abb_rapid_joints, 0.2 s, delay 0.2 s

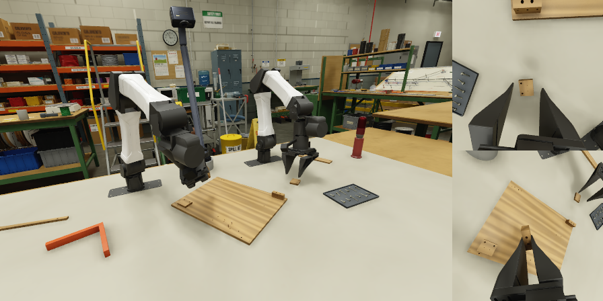R joints 23 17 96 69 54 39, 297 -69 884, -24 53 -81, 34 83 44, 13. L joints -6 -10 132 52 86 102, 314 271 807, 11 -6 -99, -95 -31 -9, 52. Camera 891 -222 1161, -88 34 -33, 38 93 -5
T_ROB_R: MoveAbsJ [22.6,17.1,95.5,68.8,54.0,38.6], vmax, fine, tool0;
T_ROB_R: g_MoveTo 13.1;
T_ROB_L: MoveAbsJ [-6.1,-9.6,131.8,51.8,85.7,101.8], vmax, fine, tool0;
T_ROB_L: g_MoveTo 51.9;

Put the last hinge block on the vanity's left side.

T_ROB_R: g_MoveTo 3.1;
T_ROB_L: MoveAbsJ [-12.1,-10.2,134.5,51.8,81.6,111.9], vmax, fine, tool0;
